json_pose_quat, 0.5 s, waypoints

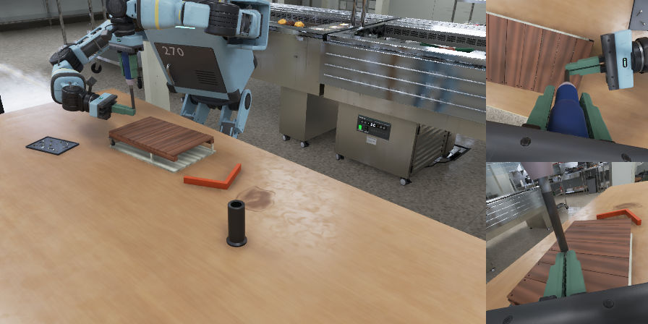R 476 7 117, -25 95 -17, 97 25 -1, 2. L 474 17 248, 0 0 -100, -22 -98 0, 34. Base. Camera 1590 935 619, -81 -38 -44, -42 91 0
{"right": {"position": [0.476, 0.007, 0.117], "rotation": [0.512, -0.470, -0.602, -0.393], "gripper": 0.002}, "left": {"position": [0.474, 0.017, 0.248], "rotation": [0.002, -0.994, 0.108, 0.001], "gripper": 0.034}, "base": [0.000, 0.000, 0.000]}

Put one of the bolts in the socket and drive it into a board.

{"right": {"position": [0.477, 0.007, 0.120], "rotation": [0.517, -0.466, -0.599, -0.396], "gripper": 0.003}, "left": {"position": [0.473, 0.017, 0.253], "rotation": [0.001, -0.994, 0.109, 0.001], "gripper": 0.020}}
